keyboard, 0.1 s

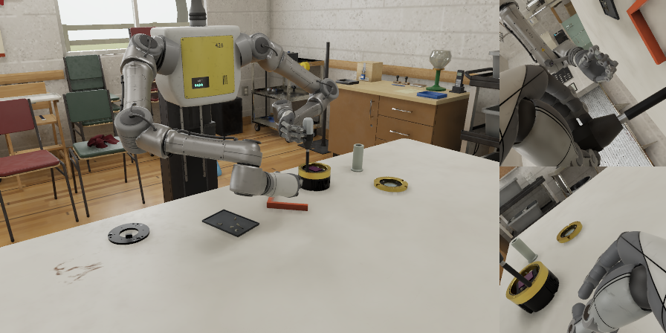R 99 478 1151, 3 42 91, 99 10 -8, 0, tips 18 39 123, 19 63 124, 7 47 80, -11 44 71. L 186 386 1336, 70 10 -71, 71 -3 70, 27, tips 15 -28 134, 25 -72 135, 6 -72 135, -11 -72 131. Base. Camera 583, -1 35 94, 100 2 0

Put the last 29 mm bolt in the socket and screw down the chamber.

L> r2 x15
